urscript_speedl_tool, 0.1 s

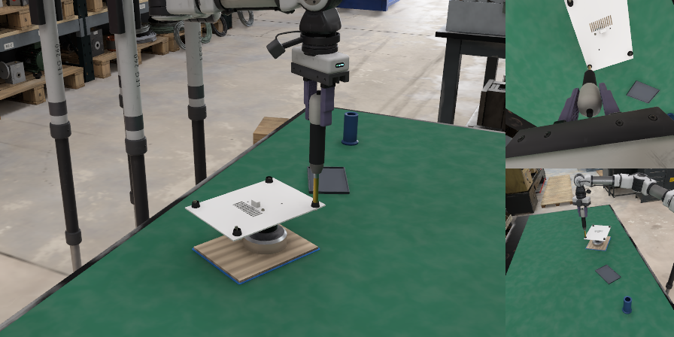R 117 389 1122, 1 100 -1, -53 1 85, 35. Base. Camera 670, 0 40 92, 100 1 0

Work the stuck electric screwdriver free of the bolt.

speedl(in_tool([0.000, 0.000, 0.000, 0.00, 0.00, 0.00]), a=5)
rq_move(198)
set_base([0.000, 0.000, 0.00])
